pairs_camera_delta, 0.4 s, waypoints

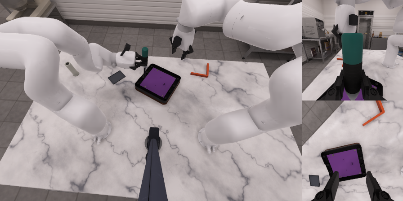R 158 -271 708, 0 44 90, 71 63 -31, 60. L -46 -230 731, 100 5 4, -2 89 -46, 34. Camera 787, 0 -44 -90

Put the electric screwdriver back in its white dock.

R: position x=+80 y=+13 z=+49 rotation rx=+0.3 ry=+0.1 rz=+0.0 | L: position x=-90 y=-13 z=-5 rotation rx=-2.0 ry=-12.7 rz=-5.1 grip=-34
